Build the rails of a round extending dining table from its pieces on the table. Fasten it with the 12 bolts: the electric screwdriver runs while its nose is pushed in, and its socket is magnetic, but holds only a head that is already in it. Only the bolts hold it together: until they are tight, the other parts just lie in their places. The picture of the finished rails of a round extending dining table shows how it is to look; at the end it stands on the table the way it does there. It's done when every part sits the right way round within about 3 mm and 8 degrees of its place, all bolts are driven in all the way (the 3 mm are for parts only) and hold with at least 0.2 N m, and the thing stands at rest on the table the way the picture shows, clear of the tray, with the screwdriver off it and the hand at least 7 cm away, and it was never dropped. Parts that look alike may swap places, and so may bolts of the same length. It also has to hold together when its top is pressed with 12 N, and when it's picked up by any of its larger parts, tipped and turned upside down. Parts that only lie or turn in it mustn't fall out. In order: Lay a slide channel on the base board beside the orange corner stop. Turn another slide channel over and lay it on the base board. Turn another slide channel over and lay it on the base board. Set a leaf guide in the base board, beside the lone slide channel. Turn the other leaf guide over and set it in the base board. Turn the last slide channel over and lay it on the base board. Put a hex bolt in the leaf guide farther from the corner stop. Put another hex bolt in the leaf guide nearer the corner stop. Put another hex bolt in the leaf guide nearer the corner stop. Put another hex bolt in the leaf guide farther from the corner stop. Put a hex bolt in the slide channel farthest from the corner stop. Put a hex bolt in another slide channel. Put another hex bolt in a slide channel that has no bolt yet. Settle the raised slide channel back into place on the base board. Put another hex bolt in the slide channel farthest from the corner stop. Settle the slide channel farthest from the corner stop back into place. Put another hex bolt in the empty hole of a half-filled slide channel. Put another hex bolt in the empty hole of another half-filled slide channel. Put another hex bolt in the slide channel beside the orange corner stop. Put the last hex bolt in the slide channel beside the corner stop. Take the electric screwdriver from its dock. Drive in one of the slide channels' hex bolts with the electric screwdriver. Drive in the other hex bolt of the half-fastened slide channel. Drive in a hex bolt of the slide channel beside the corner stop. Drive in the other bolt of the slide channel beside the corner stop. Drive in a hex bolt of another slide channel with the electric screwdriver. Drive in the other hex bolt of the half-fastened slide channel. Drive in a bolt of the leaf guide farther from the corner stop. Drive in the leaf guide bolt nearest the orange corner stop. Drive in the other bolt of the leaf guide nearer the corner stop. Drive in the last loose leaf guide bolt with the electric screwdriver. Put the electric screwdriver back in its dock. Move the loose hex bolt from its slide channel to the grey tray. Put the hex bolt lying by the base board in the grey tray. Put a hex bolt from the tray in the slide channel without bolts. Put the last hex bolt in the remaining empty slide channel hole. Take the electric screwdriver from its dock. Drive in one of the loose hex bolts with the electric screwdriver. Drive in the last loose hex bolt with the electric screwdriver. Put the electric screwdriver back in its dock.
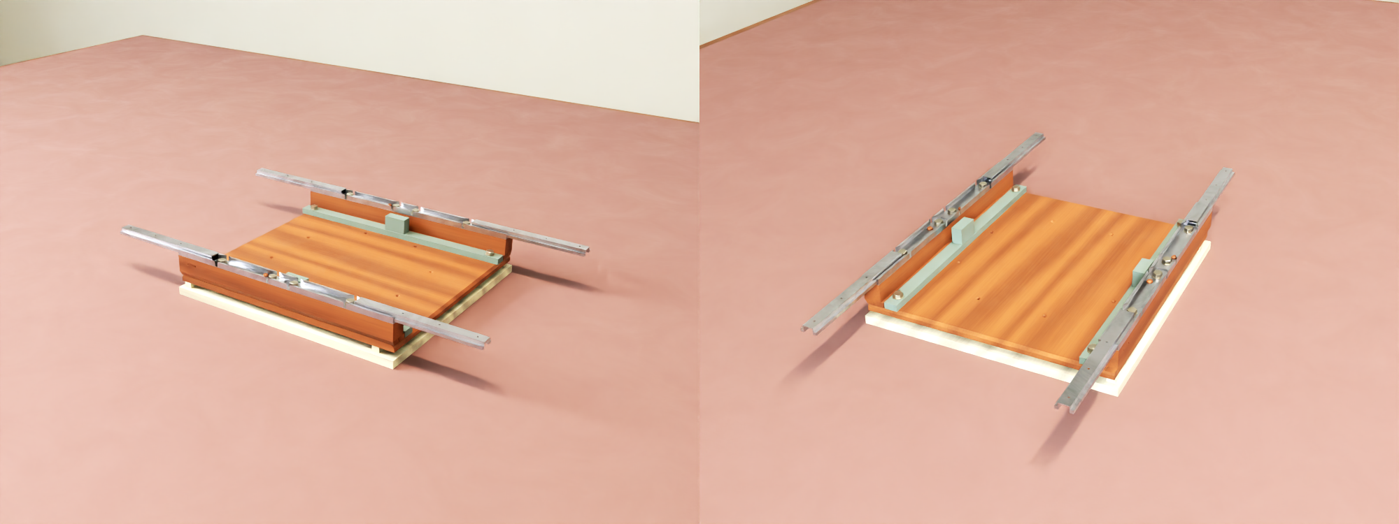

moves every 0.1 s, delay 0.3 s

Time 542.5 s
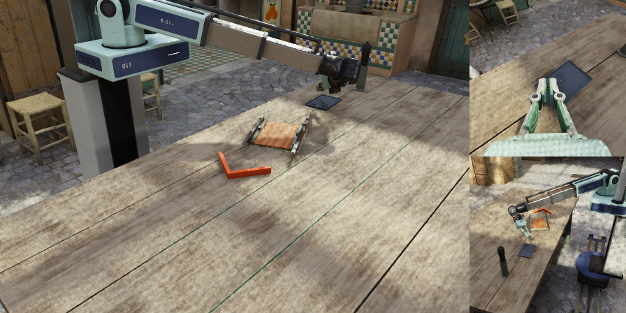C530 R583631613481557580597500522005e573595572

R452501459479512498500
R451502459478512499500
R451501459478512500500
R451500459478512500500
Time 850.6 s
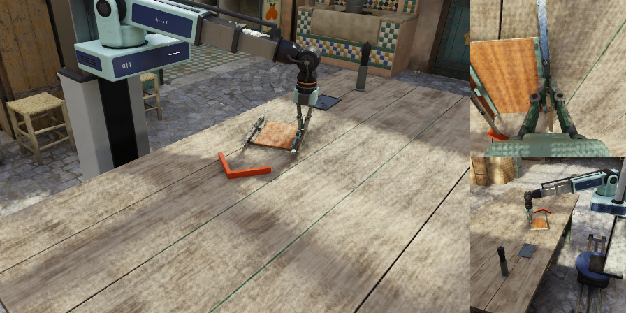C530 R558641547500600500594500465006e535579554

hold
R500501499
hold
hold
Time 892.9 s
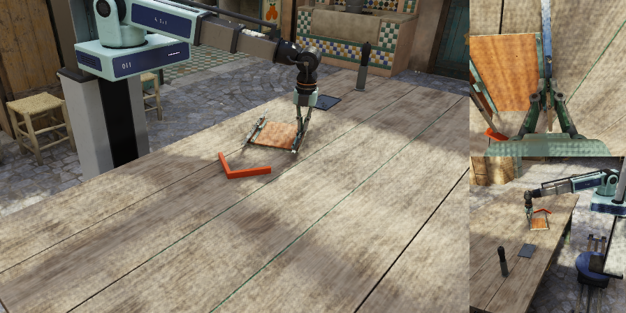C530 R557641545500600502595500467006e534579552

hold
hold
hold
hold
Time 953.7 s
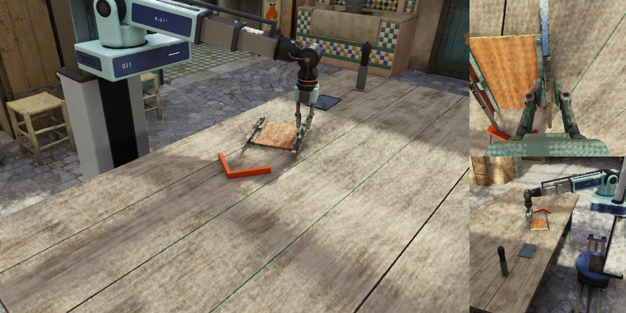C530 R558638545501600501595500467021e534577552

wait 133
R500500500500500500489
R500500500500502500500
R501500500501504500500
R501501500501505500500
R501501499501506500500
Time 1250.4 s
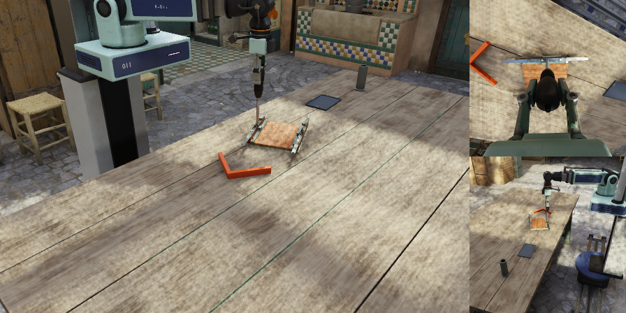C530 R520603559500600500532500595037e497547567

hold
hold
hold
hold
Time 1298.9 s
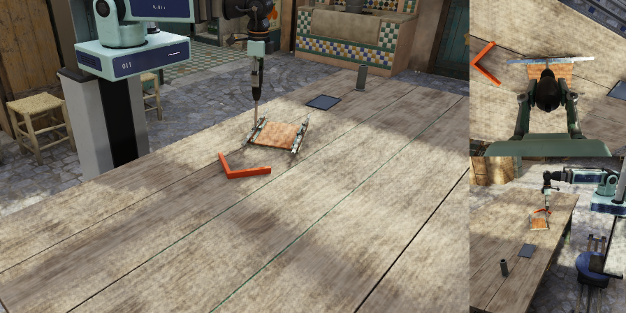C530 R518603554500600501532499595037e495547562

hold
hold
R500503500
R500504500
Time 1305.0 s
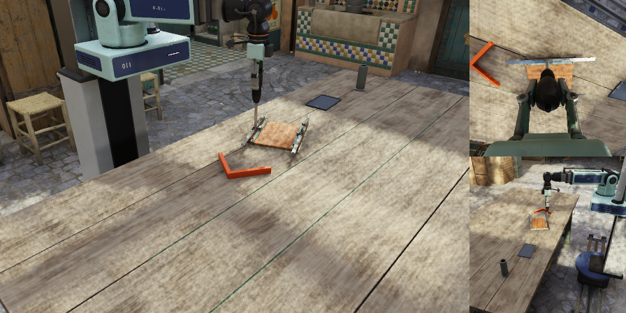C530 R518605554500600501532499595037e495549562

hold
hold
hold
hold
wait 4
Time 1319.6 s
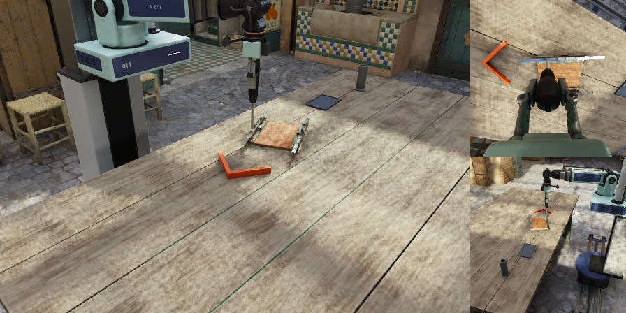C530 R514602543500600501532499595037e492546554

hold
hold
hold
hold
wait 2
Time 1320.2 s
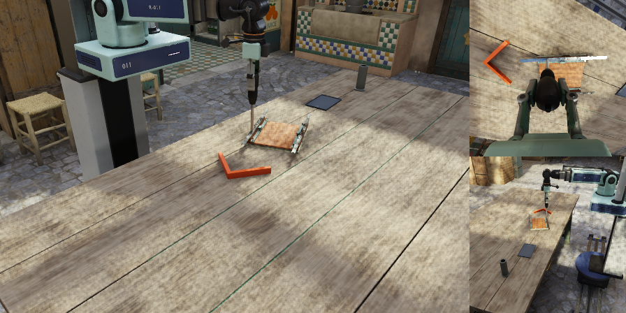C530 R514602542500600501532499595037e492546553

hold
R500500500
R500501500
hold
R499501500
R499501500
hold
R500501500
hold
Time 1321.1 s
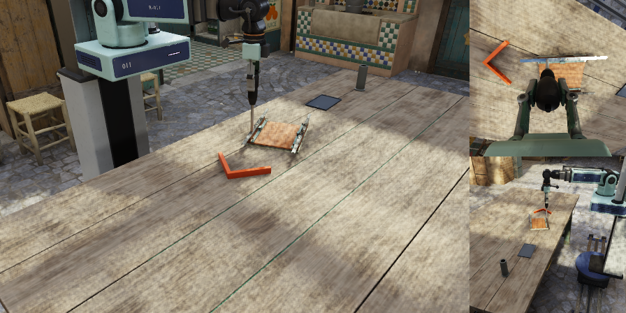C530 R514603542500600501532499595037e492547553

hold
hold
hold
hold
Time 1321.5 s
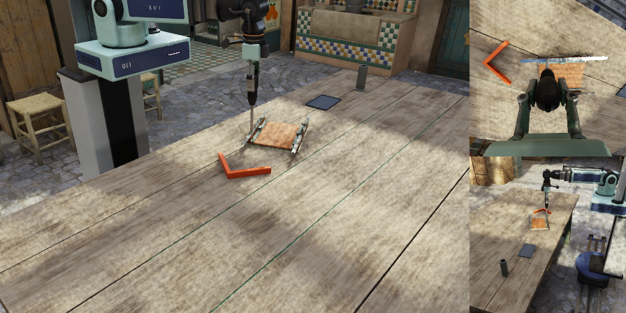C530 R514603542500600501532499595037e492547553

hold
hold
hold
hold
R500499501
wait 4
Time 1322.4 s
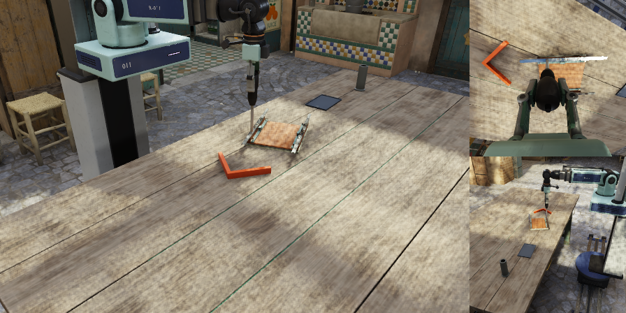C530 R514603542500600501532499595037e492547553

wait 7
R500501501
R500502501
R500503501
R500504501
R500504500
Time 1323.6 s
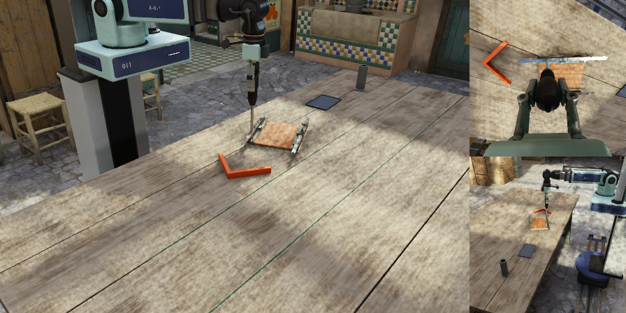C530 R514603543500600501532499595037e492547553

hold
R500503500
R500504500
hold
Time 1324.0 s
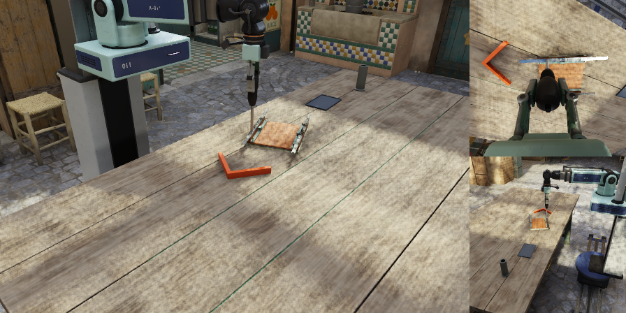C530 R514604543500600500532500595037e492548554

hold
hold
R500504500
hold
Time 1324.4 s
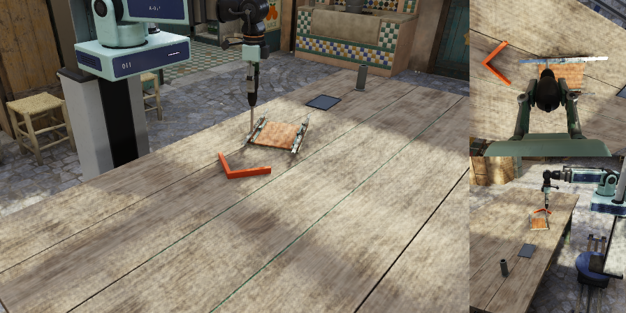C530 R514604543500600500532500595037e492548554

hold
hold
R500504500
hold
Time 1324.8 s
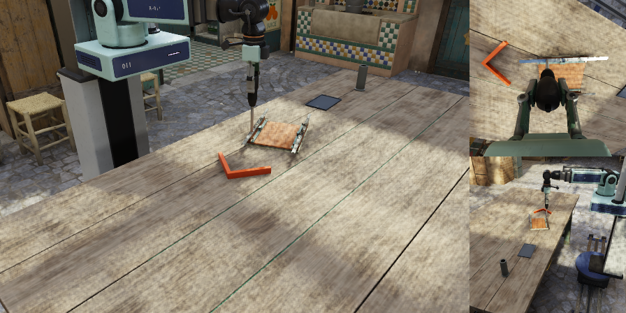C530 R514604543500600500532500595037e492548554

hold
hold
R500504500
hold
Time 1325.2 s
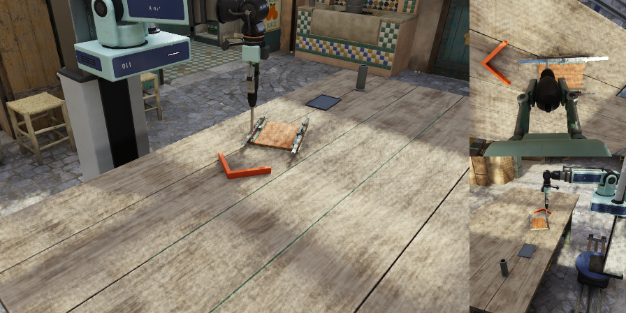C530 R514604543500600500532499595037e492548554

hold
hold
hold
hold
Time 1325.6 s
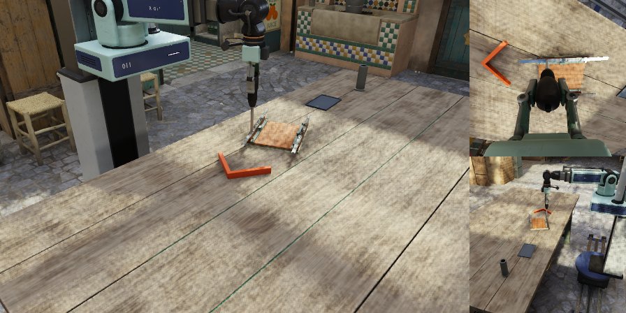C530 R514604543500600500532499595037e492548554

hold
hold
hold
hold
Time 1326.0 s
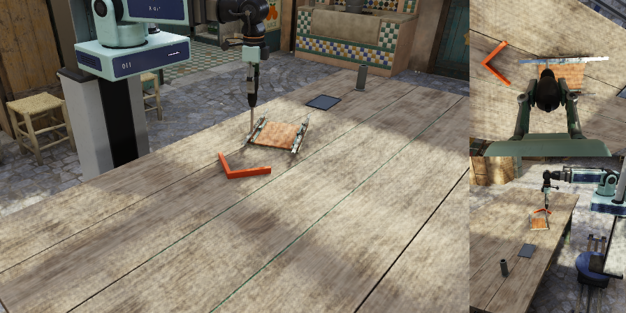C530 R514604543500600500532499595037e492548554

hold
hold
R500504501
hold
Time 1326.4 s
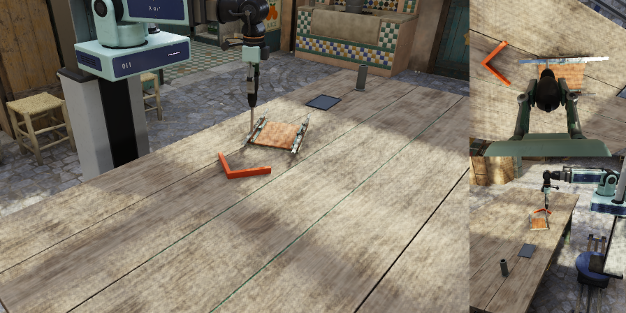C530 R514605543500600500532499595037e492548554

hold
R500504500
hold
hold
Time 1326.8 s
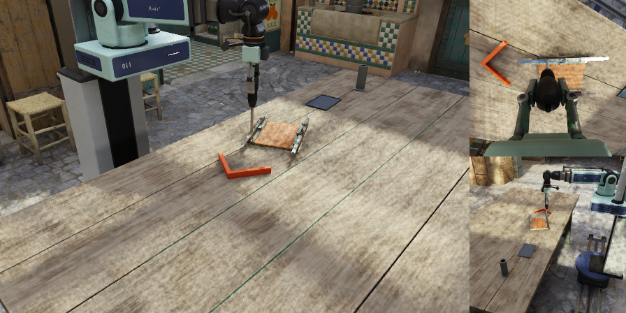C530 R514605543500600500532500595037e492549554

hold
R500504500
hold
hold
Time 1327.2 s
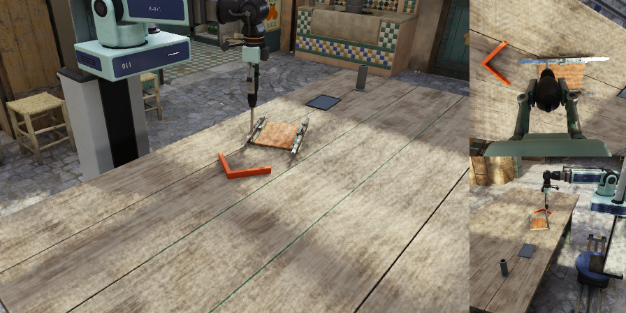C530 R514605543500600500532500595037e492549554

R500504500
hold
hold
R500504500
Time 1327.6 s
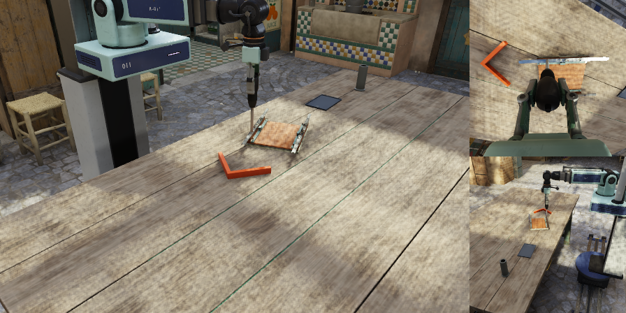C530 R514605543500600500532500595037e492549554

hold
hold
hold
hold
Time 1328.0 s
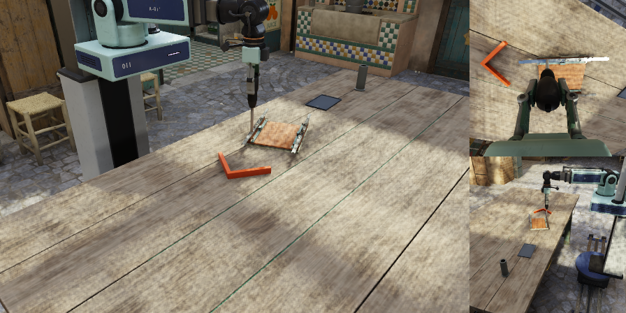C530 R514605543500600500532499595037e492549554

hold
R500505501
hold
R500504501
hold
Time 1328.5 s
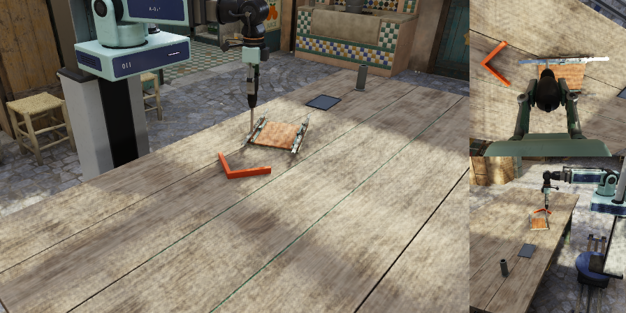C530 R514605543500600500532499595037e492549554

hold
hold
hold
hold
hold
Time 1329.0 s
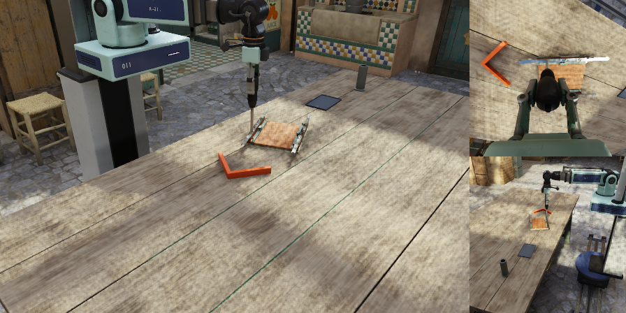C530 R514605543500600500532500595037e492549554

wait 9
R501502502499500501500
R502500505497500502500
R505500511492500503500
R506501518488500505500
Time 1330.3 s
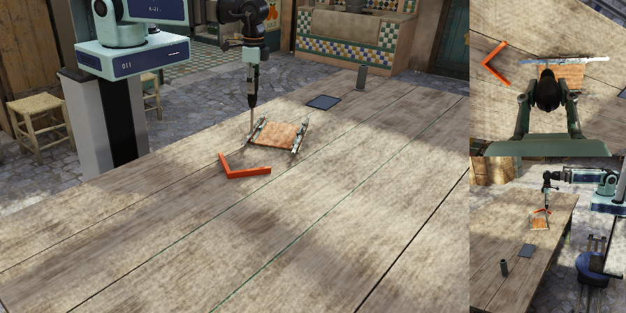C530 R514605543500600500532500595037e492549554

R508503524484500506500
R509505526482500506500
R509507527481500506500
R508508526482500506500
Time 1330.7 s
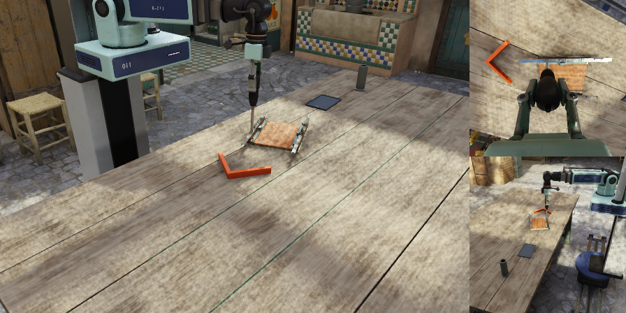C530 R516605548496599488532513594037e496549564

R508509523483500506500
R507509520485500505500
R505506514489501504500
R503504509
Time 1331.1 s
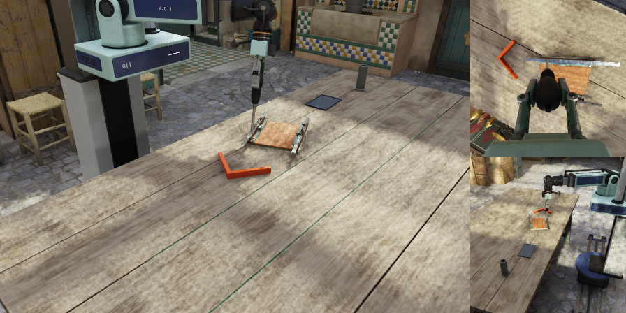C530 R518607556489594469530533589037e500552576

R501500504
R500496501
R503491496503500499500
R508487489507500498500
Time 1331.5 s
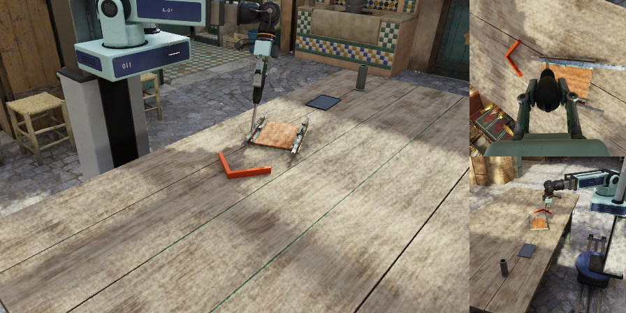C530 R520608560485589458529545584037e504556587

R523487480512500496500
R538490473515500495500
R551492468517500494500
R556494466518500494500
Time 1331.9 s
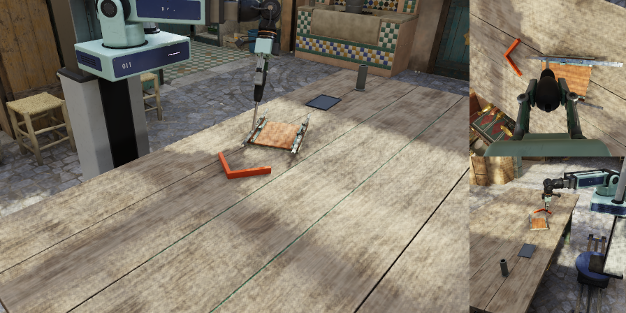C530 R521606559486591462530540586037e505554585

R554494467517500494500
R550493470516500494500
R542494474514500495500
R535494478512500496500
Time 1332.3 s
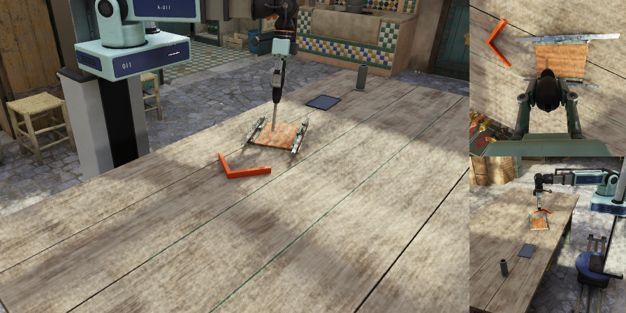C530 R537603548492598481532521592037e516549569

R526496483509499497500
R519497488506500497500
R510498493
hold
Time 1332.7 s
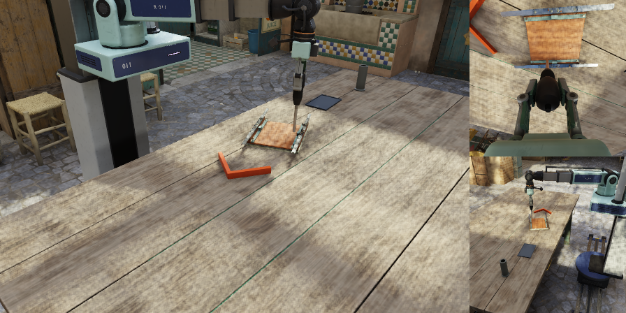C530 R552601539498600498533502594037e531546549

hold
hold
hold
hold
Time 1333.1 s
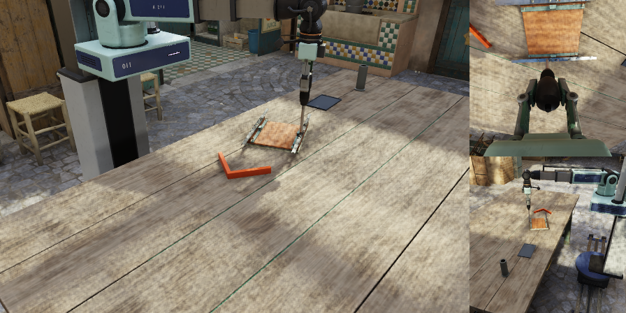C530 R555601537500600501533499594037e532545546

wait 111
R501499502
R503499505
R504500508
R504501508
R503502506
hold
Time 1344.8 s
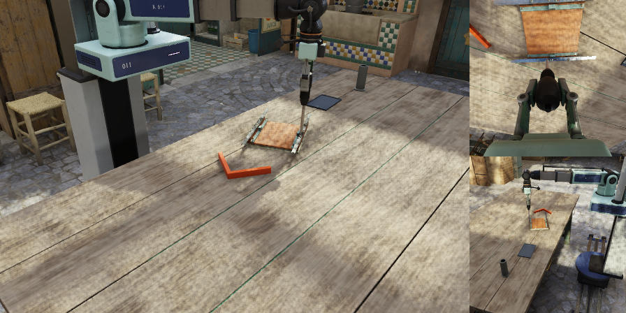C530 R555601538500600501533499594037e533545547

R501500502
hold
hold
hold
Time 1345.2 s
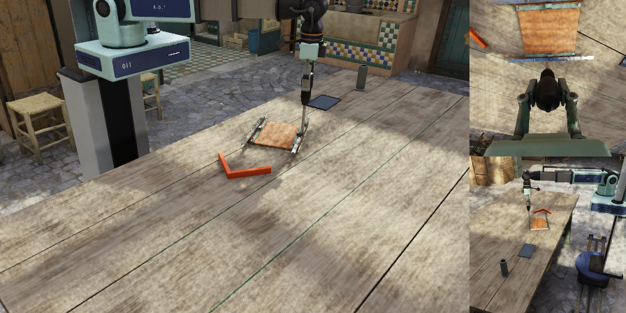C530 R556602540500600501533499594037e534546549

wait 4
R500500500
hold
R500501500
hold
R500501500
R500501500
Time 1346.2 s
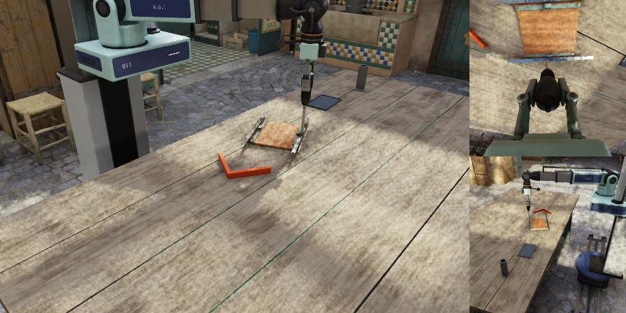C530 R557602540500600501533499594037e534546549

hold
hold
hold
hold
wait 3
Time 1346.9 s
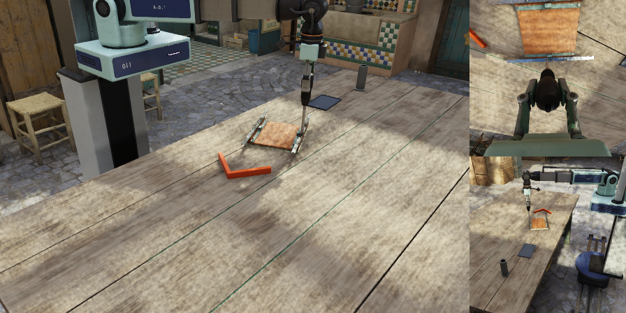C530 R557603540500600501533499594037e534546549

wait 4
R499501500
hold
hold
hold
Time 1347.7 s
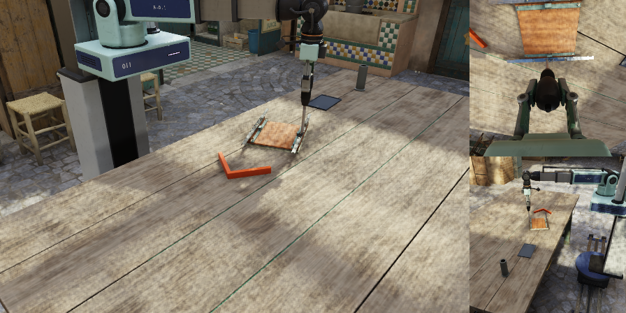C530 R557603540500600501533499594037e534546549

hold
hold
hold
hold
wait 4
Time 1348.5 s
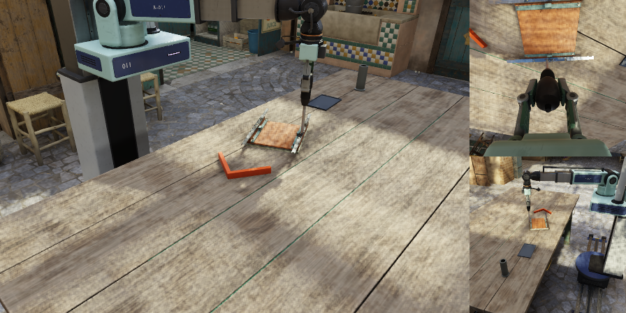C530 R556603540500600501533499594037e533546549

R499502501
R499503501
R499504501
hold
R499503500501500501500
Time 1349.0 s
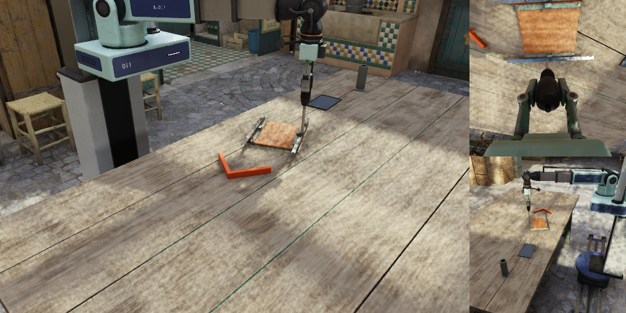C530 R556603540500600501533499594037e533546549

R499504500
hold
R500504501
hold
